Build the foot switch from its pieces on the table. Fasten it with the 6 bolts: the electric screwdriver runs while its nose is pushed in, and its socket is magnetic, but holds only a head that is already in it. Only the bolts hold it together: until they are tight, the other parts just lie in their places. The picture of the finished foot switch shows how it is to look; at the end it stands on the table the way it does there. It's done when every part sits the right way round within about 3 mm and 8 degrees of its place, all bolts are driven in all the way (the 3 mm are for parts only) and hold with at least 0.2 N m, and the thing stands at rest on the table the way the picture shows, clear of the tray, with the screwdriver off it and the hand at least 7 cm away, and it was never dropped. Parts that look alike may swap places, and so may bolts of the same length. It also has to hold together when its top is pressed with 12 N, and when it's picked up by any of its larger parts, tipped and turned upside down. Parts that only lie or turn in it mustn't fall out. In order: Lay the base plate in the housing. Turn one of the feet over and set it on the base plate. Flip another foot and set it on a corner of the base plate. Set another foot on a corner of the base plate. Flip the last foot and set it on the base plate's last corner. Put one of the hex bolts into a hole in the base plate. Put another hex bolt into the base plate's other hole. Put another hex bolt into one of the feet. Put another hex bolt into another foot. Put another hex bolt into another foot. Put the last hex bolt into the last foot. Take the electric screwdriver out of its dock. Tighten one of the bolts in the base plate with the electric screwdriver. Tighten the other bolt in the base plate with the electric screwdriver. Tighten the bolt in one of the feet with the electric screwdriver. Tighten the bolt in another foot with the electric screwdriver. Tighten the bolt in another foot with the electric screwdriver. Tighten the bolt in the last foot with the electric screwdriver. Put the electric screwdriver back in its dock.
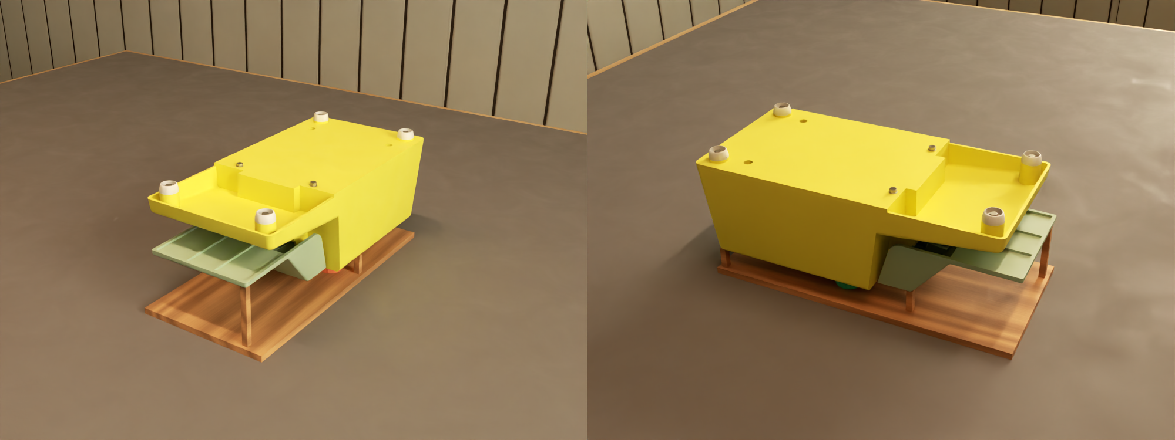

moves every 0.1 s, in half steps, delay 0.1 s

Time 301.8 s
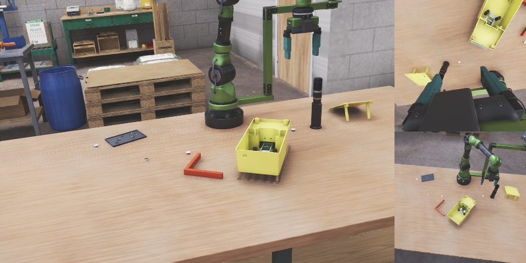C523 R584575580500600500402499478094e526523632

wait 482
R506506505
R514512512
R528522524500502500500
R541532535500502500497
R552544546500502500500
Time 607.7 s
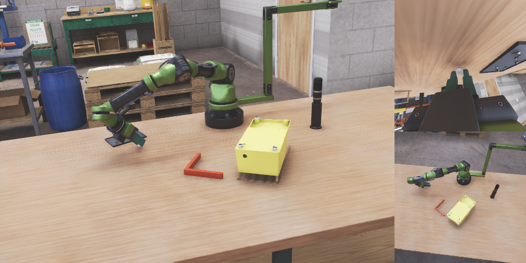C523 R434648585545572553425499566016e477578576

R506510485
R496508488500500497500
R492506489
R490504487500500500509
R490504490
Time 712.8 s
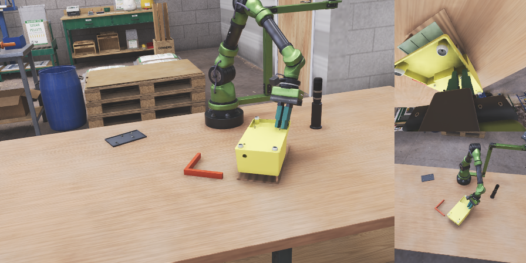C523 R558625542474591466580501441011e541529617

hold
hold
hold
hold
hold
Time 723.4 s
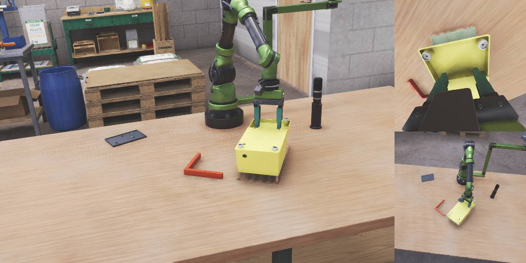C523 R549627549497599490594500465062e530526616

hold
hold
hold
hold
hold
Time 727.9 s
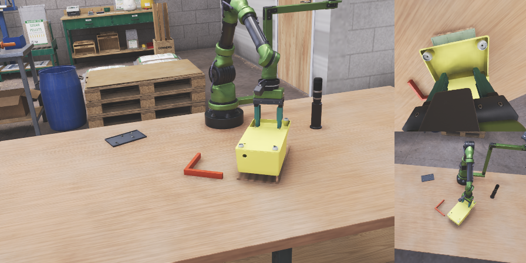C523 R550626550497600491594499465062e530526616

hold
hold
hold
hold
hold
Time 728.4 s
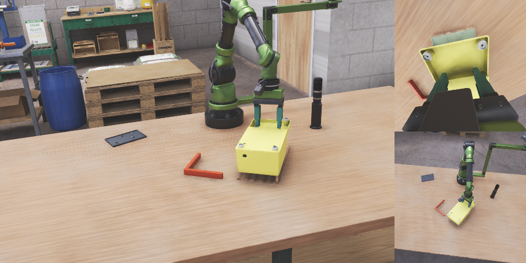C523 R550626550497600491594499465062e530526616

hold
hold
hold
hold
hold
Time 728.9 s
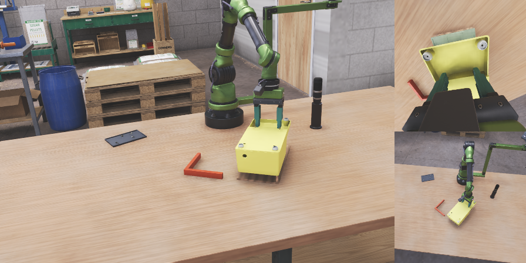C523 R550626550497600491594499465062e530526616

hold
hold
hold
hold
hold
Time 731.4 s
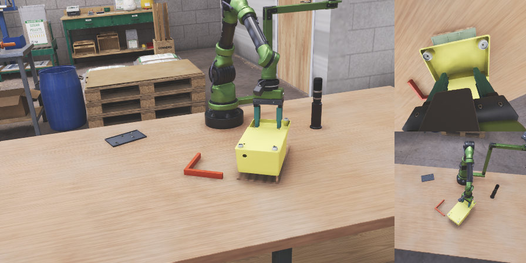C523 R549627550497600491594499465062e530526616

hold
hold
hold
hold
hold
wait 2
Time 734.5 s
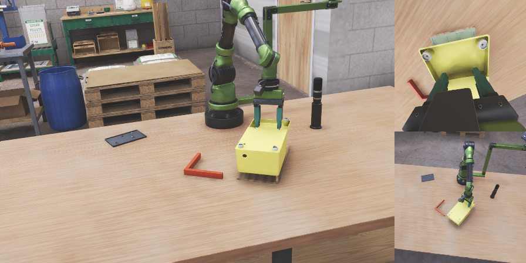C523 R550627550497600491594499465062e530526616

hold
hold
hold
hold
hold
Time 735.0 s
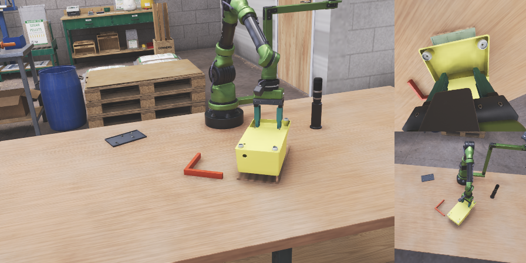C523 R550627550497600491594499465062e530526616

hold
hold
hold
hold
hold
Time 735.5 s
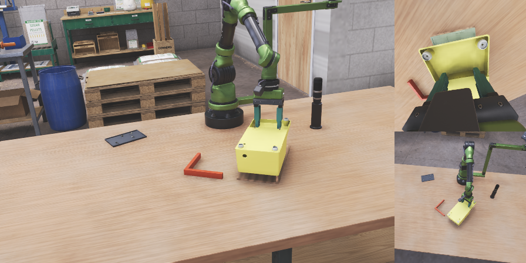C523 R550627550497600491594499465062e530526616

R500500500500500500511
hold
hold
hold
hold
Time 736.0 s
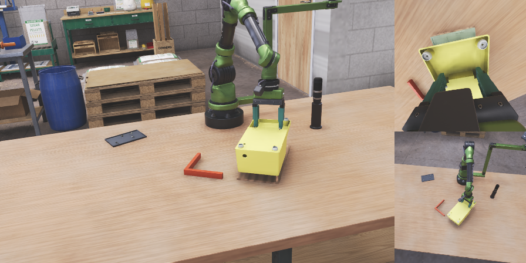C523 R550627550497600491594500465073e530526616

hold
hold
hold
hold
hold
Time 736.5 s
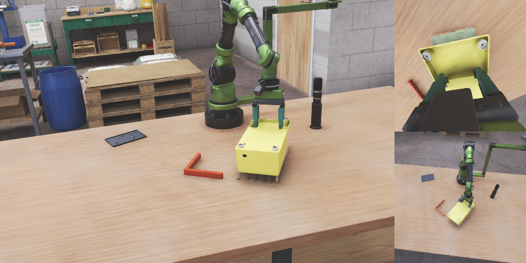C523 R550627550497600491594499465073e530526616

hold
hold
hold
hold
hold
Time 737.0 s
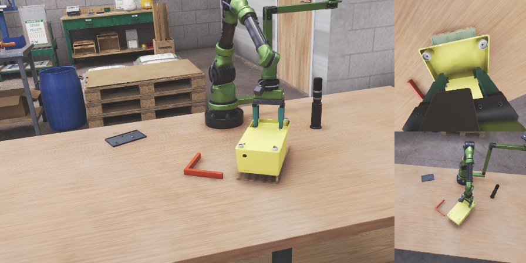C523 R550627550497600491594499465073e530526616

hold
hold
hold
hold
hold
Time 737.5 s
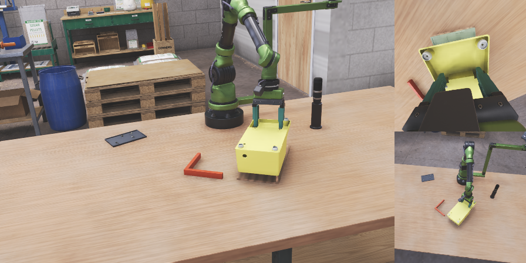C523 R550627550497600491594499465073e530526616

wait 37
R500500500500500500504
R500496500
R500490500
R496484501500504500500
R490478503500510500505
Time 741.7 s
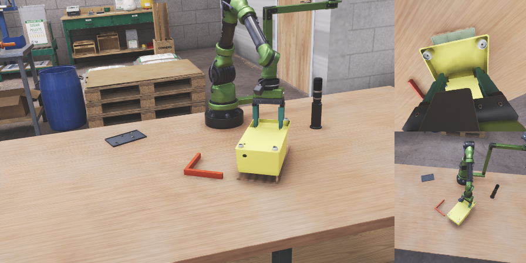C523 R550626550497600491594500465073e529526616

R478474501503522500500
R463476500504534502497
R449480498502546503500
R440486497502556503500
R435492496504562505500
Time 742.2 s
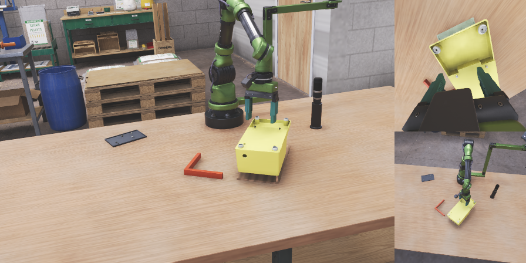C523 R542620550494600494582501443078e527525619

R430494497505564506497
R430494497503562508500
R432492496500562507497
R433492497499562508500e504504492
R432492498498562511497
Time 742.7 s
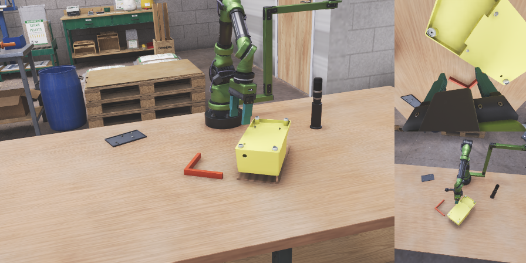C523 R523617549488599502536506407069e525525617

R432492498498562511500
R429492498497562512497
R431490501497560512500
R430490507495560514497
R430490512495562514500
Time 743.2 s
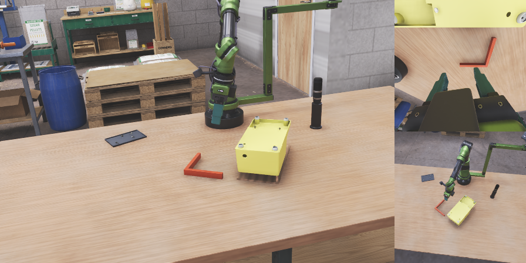C523 R504615548480598509477504403063e526527614

R431488514494562515497
R430488517493560518500
R430488520493558518497
R428488521492560519500
R429490522489560518497
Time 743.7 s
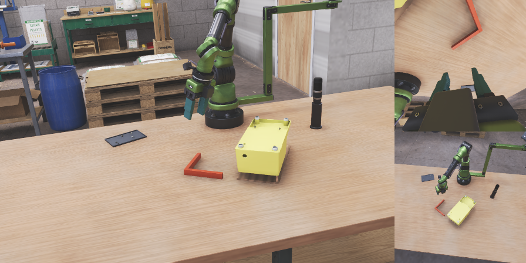C523 R485612553473595516428491431054e525527611

R431492524489558518500e504506485
R432496526490558520497
R434500529488558521500
R433504535487558522497
R436506538485556524500
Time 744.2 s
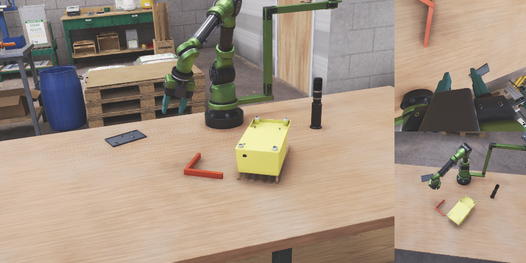C523 R466610560467592523406471481048e525529607

R437508539486556525497
R437510539486556525500
R437510539483556525497
R438512541482554526500
R439514543483554528497e503522463
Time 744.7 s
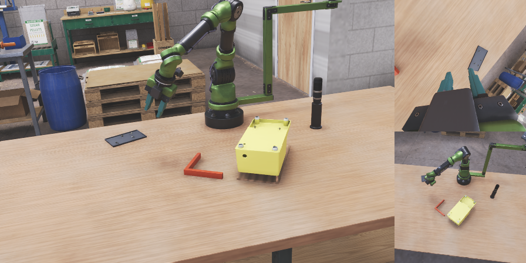C523 R449612570461587530420452535039e525532601

R443518547483554528500
R445522551481552529497
R448524554480552530500
R452526556478550531497
R454526559478550531500
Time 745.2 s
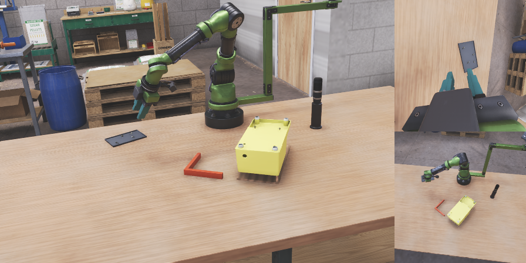C523 R433618584455582536463446575033e524539591

R454528559478550531497
R454528559477550532500
R454528559476548535497
R453530557476546535500
R453530557475546533497
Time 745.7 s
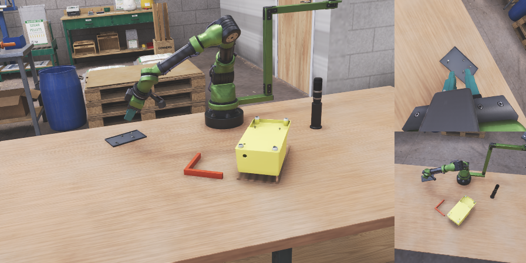C523 R421625600449575542518462591024e520549581

R456530555475544533500
R461532551477540532497
R468532541482532526500
R477530529486524521497
R486526518490514513500
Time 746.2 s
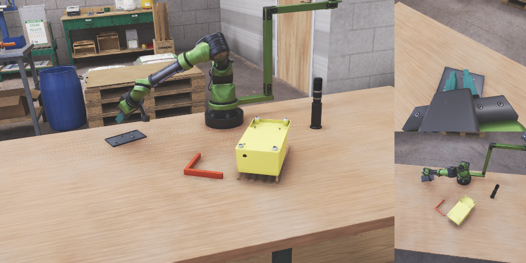C523 R409634614445569547559492580018e509561573

R494520509496506505500
R500512503
R500504500
hold
R500500500500500500503
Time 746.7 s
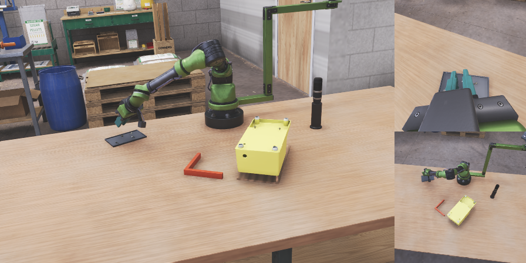C523 R407638617444568548565499576015e506564571

hold
hold
R500500500500500500497
hold
hold
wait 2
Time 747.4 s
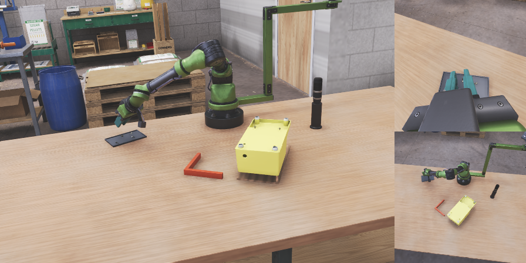C523 R407638617444568548565499576015e506565571

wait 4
R500500500500500500503
hold
hold
hold
R500500500500500500497
hold
hold
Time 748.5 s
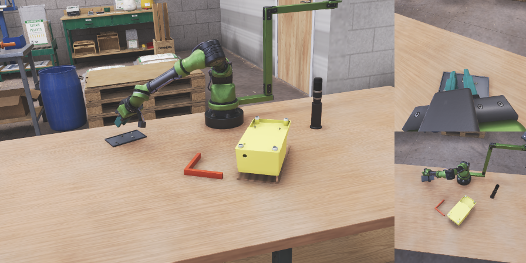C523 R407638617444568548565499576018e506565571

hold
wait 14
R500504500
R500512500500500500503
R500522500
R499530498
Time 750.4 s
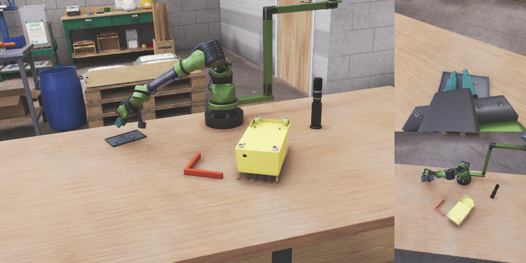C523 R407640617444568548565499576014e506565571

R499536498500500500497
R500538500
R500532500
R500522500
R500514500
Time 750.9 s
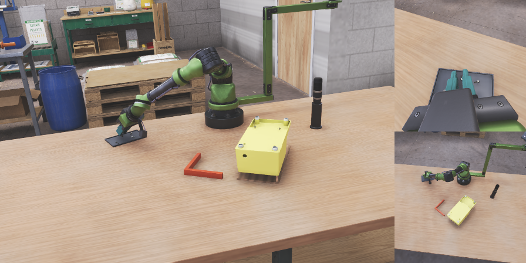C523 R407649617444568548565499576014e503570569

R500508500
hold
R502502499499500498503
R502502499499500498503
R501502502500500500503
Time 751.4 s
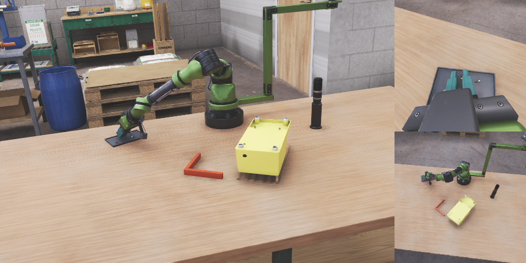C523 R407650617444568548565499576014e502571568

R501502502500500500497
hold
R500502500
hold
hold
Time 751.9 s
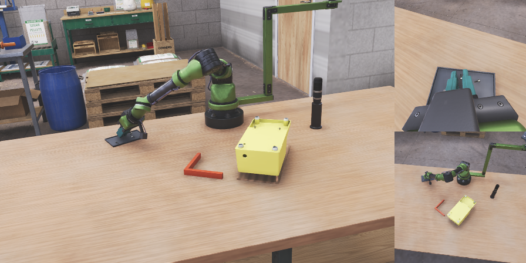C523 R407650617444568548565500576014e502571569

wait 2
R500502500500500500503
R500502500500500500503
R500502500502500499503
R500502500502500499503
R500502500500500500497
hold
R503502500
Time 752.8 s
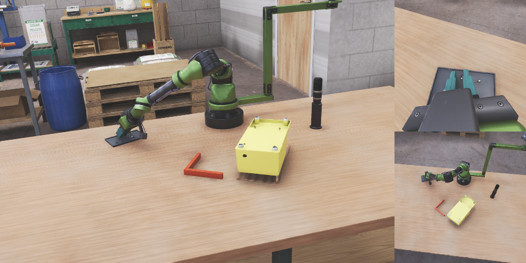C523 R407650617444567548565499576017e502572568

hold
hold
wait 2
R500502500499500498503
hold
hold
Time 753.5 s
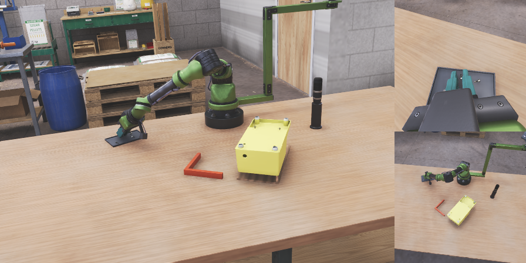C523 R407650617444568548565500576014e502571568

R500502500502498499497
R500502500502498499483
R500502500500500500500
hold
hold
